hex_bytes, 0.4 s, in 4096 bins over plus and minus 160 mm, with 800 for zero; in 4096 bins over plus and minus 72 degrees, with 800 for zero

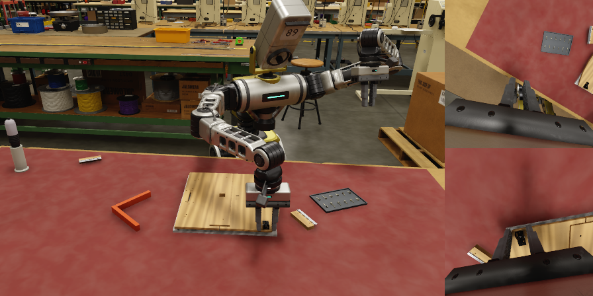R 120 594 790, 3 100 1, -100 3 4, 30. L 492 370 1163, 5 98 -20, -97 0 -23, 16. Base. Camera 628, 0 42 91, 100 0 0

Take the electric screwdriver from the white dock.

7FF7FF7D9800800800C4D800800800800800800DAB800800800
